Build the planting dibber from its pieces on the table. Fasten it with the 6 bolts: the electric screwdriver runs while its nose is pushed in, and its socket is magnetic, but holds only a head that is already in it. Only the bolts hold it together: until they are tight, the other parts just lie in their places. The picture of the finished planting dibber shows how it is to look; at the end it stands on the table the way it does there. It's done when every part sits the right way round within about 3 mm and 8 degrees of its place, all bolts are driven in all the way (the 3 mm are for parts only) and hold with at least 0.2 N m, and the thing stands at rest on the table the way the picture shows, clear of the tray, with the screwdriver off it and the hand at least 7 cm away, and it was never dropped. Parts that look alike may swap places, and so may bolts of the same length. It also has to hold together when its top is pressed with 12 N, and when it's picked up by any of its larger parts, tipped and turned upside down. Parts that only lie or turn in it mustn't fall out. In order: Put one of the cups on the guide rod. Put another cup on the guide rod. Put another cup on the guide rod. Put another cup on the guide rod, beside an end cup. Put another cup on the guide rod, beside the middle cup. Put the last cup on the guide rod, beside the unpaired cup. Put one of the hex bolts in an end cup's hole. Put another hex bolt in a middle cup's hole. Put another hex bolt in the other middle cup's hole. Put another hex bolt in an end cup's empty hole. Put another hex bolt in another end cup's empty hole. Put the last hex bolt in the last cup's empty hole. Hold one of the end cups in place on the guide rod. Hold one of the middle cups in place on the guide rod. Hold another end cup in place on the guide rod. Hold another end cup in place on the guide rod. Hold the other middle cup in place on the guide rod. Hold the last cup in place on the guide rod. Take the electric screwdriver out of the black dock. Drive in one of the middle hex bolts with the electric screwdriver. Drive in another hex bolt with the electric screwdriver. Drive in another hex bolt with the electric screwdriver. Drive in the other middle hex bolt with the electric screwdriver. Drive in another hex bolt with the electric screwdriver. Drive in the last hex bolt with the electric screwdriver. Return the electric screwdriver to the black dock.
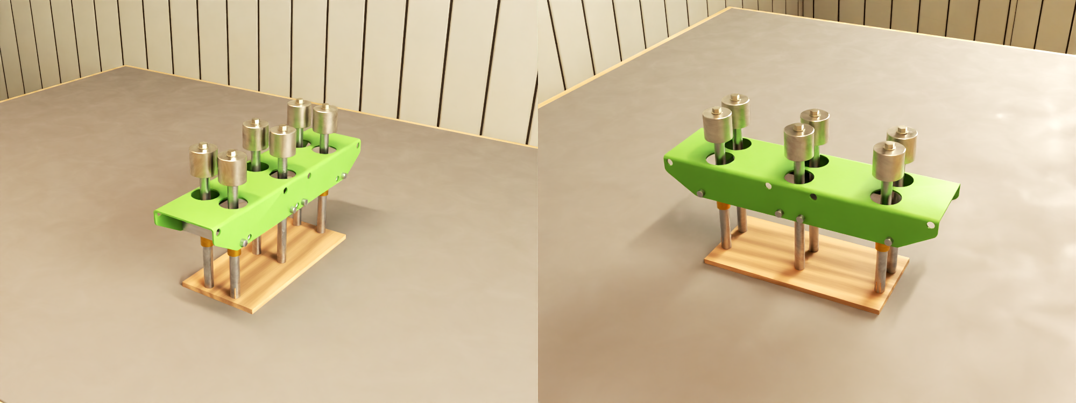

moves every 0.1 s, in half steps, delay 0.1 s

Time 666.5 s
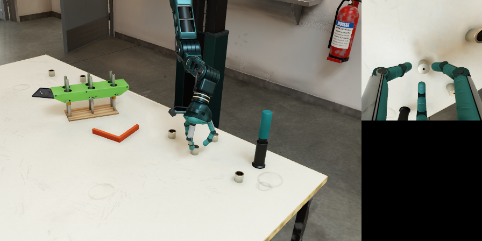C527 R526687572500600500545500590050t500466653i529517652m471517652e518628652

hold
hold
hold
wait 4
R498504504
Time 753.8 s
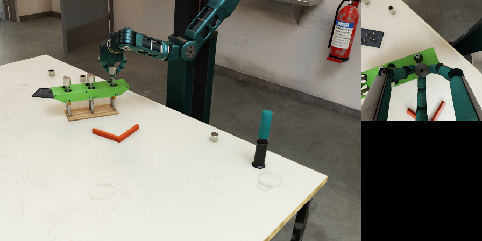C527 R441654651496587550589526463024t500477652i520512652m488507650e513625649

R502518499t501514494i486486491
Rt501514494i486486491
Rt501514494i486486491
Rt501514494i486486491
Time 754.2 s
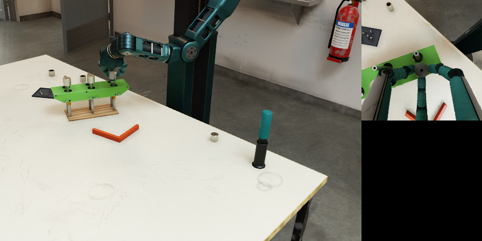C527 R441658650496587550589526463024t500477652i520512652m488507650e514626649

Rt501514494i486486491
Rt501514494i486486491
Rt501514494i486486491m501499500
Rt501514494i486486491
Rt501514494i486486491
R501500502i486486491
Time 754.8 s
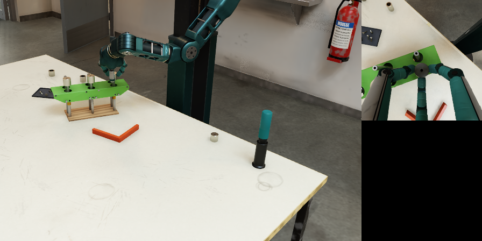C527 R441658650496587550589526463024t500477652i520512652m488507650e514626649

Ri486486491
Ri486485491
Ri486485491
Rt500507497i493492496
Rt500501500i499500500m501500500
Rt500499500i501500500m499501500
Rt500498500i501501500m498501500
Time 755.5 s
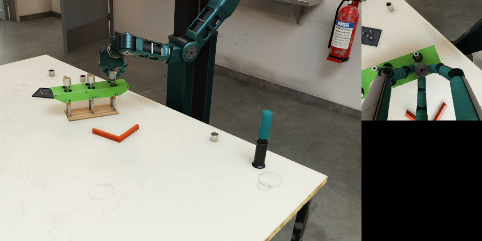C527 R441658651496587550589526463025t500475652i522512652m488507650e514626650

Rt500498499i501501499m497502500
Rt500498499i502501499m497502500
Rt500494500i505503500m489506502
Rm489507502
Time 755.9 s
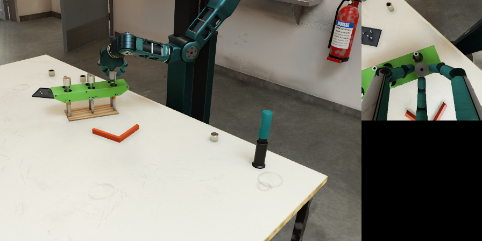C527 R441658651496587550589526463031t500473651i523514652m485509650e514626650

Rt500497501i503502501m490506502
hold
hold
Rm498501500
hold
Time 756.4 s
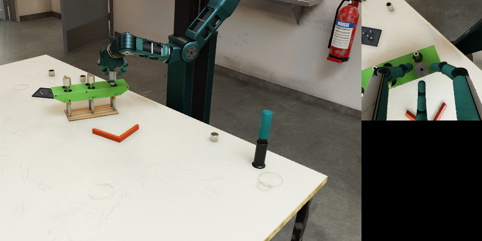C527 R441658651495587550589526463046t500469652i527516653m473515652e514626650

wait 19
R501490497
R501474495t500499500
R503464489t500498500i501501500m498501500
R508464486500498500500
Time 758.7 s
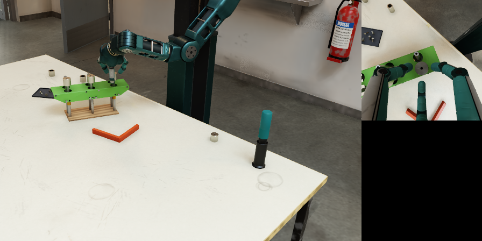C527 R441654650495587550589526463046t500468653i527516653m473516652e514625649

R530476480497494499500
R557494471494488497500
R579510465490484494500
R591518461489484493500
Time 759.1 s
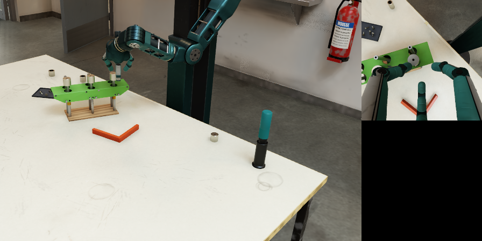C527 R449651644493588546592524468049t500467653i528516653m471517652e517628648

R594522459489482493500
R592526460489482493500
R594530459489482493500
R591530458489482493500
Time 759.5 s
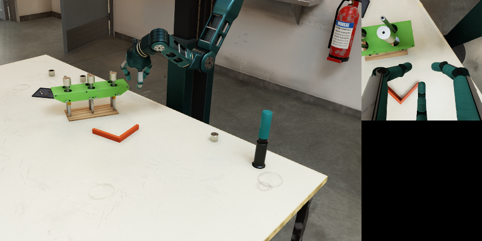C527 R469656635492592537596517479050t500467653i529516653m471517652e531636650

R590532456489482493500
R590532456488482491500
R588532457488482491500
R587532458489482493500
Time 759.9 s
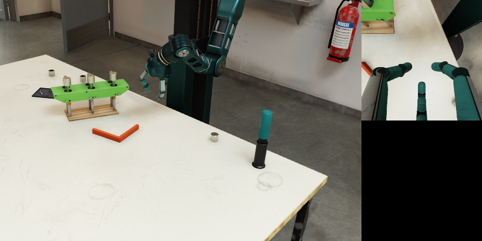C527 R489663626492596528599511491050t500467653i529516653m471517652e543642654

R588532460487482494500
R588532460486482492500
R588534460488480491500
R588534460489480493500
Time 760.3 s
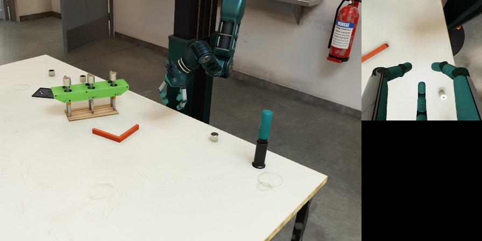C527 R508670617493598518600507505050t500467653i529516653m471517652e553645659

R586534461489482493500
R585536459489482493500
R587538458489482493500
R588538460486482492500
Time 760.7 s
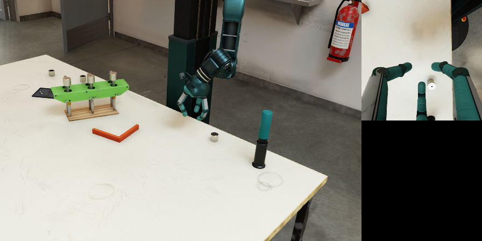C527 R527677608495599510598503518050t500467653i529516653m471517652e559647664

R579536465489484493500
R566534470490486494500
R550528478492490495500
R531522486495494496500
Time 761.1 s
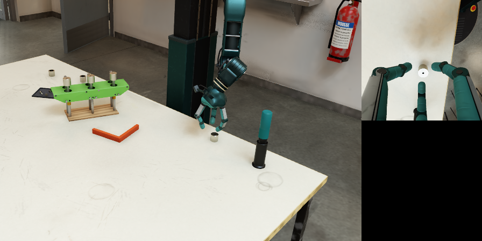C527 R543685600498600502596501529050t500467653i529516653m471517652e563648667

R517514493
R505508497
R500502500
hold
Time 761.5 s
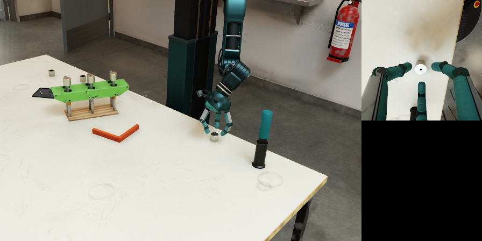C527 R546688599500600501595500531050t500467653i529516653m471517652e563648668

hold
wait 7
R500502500
R499516498
R499532498499498498500
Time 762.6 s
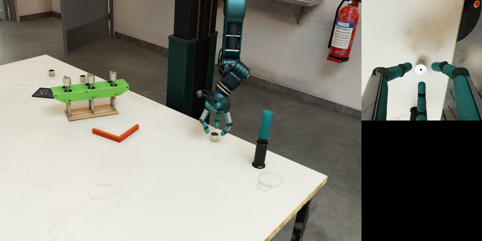C527 R546688599500600500595500531050t500467653i529516653m471517652e563648668

R497534499
R497528499
R500516500
R500506500
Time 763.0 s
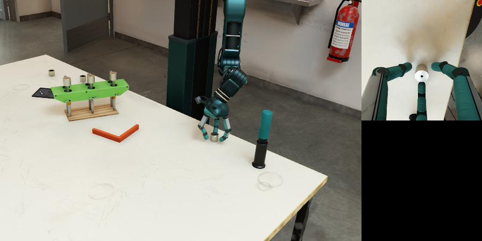C527 R545695598501600500595499532050t500467653i529516653m471517652e563648669

hold
Rt500502500i498499500m501499500
Rt500508500i493496500m506496500
Rt500512500i489494500m510494500
Rt500512500i489494500m510494500
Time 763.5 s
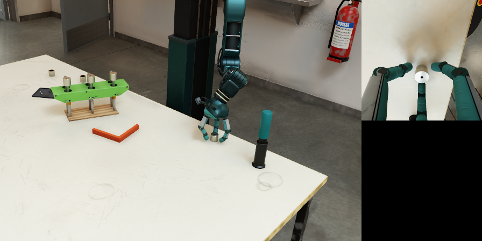C527 R545695599500600500595500532046t500469653i527515653m472516652e563648669

Ri493496500m510494500
Rt500503500i495497500m504498500
Rt500503498i495497497m503498498
Rt500509496i489493494m509495495
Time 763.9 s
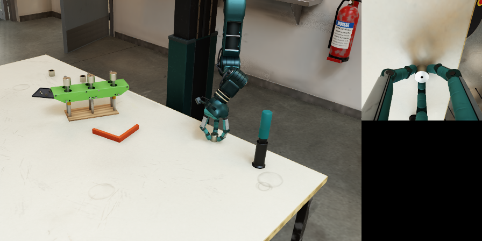C527 R545695599500600500595500532027t500479653i519511654m481511653e563648669

Rt500513493i483490490m515491491
Rt500514493i483490490m516491491
Rt500513494i483490491
hold
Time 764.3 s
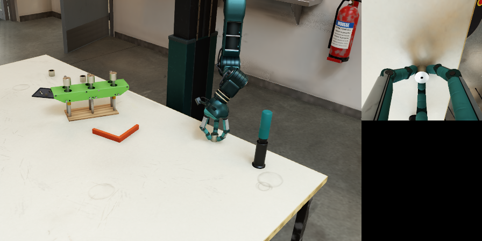C527 R545695599500600500595500532024t500480652i518510652m481511652e563648669

Rm515491492
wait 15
R500496500
R500478500
R499458494500496500500m515491492
R499436479497492499500m515491492
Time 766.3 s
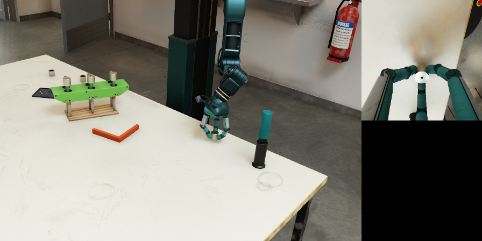C527 R545692598500600500595500532024t500480652i518510652m481511652e563648669

R501420462497488499500m515491492
R503408450497482499500m515491492
R504404444497480499500m515491492
R504404444497480499500m515491492
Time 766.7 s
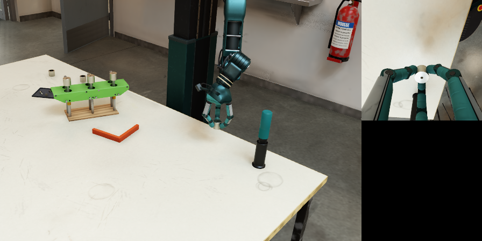C527 R546675590501600498591500542024t500480652i518510652m481511652e563646660

R505404446497478499500m515491492
R504406444496478498500m515491492
R504412444496480498500m515491492
R505422449497482499500m515491492
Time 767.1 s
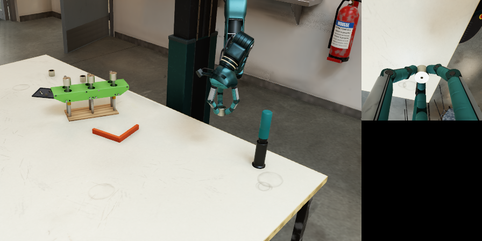C527 R547654578502600495583501556024t500480652i518510652m481511652e562640643

R504434456497484499500m515491492
R504452467497488499500m515491492
R501470478497492499500m515491492
R501486490m515491492
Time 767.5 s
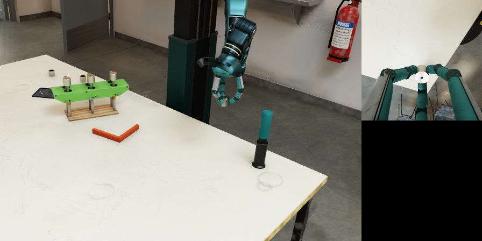C527 R547642569503600494577501564024t500480652i518510652m481511652e561632630

R501496497m515491492
Rm515491492
Rm515490492
Rt500512495
B499500500
B494500500
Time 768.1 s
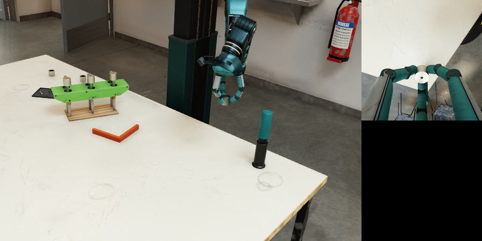C527 R548641568504600494576501565024t500480652i518510652m481511652e561631629

Ri484490491 B486500500
Ri484490491 B478500500
Ri484490491 B470500500
Ri484490491m515490492 B464500499
